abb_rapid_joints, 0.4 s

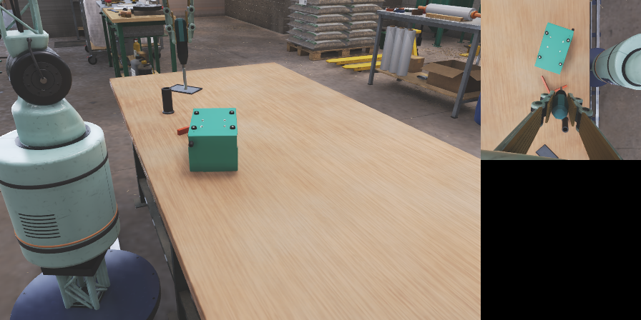R joints 54 -4 131 0 50 -70, 272 -337 344, 2 -2 -100, -26 96 -3, 33. Torso joints 15. Base. Camera -928 -573 538, 89 4 -46, 5 -100 0
MoveAbsJ [54.5,-3.6,131.3,0.2,50.4,-70.0], vmax, fine, tool0;
g_MoveTo 33.3;
Set_torso [15.0];
Set_base [0.0,0.0,0.0];

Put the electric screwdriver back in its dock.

MoveAbsJ [43.0,-1.7,129.4,2.2,49.8,-60.4], vmax, fine, tool0;
g_MoveTo 20.2;
